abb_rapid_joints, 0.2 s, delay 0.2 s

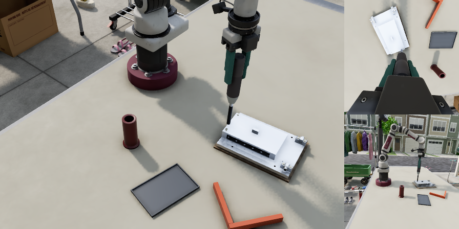R joints 14 15 103 -20 73 -15, 358 -88 227, 1 1 -100, -34 -94 -1, 33. Camera 715 -785 821, -45 57 -69, 77 63 1
MoveAbsJ [14.0,14.6,103.1,-20.1,72.9,-14.5], vmax, fine, tool0;
g_MoveTo 32.8;

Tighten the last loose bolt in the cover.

MoveAbsJ [15.1,15.3,102.9,-20.1,72.0,-15.2], vmax, fine, tool0;
g_MoveTo 0.0;
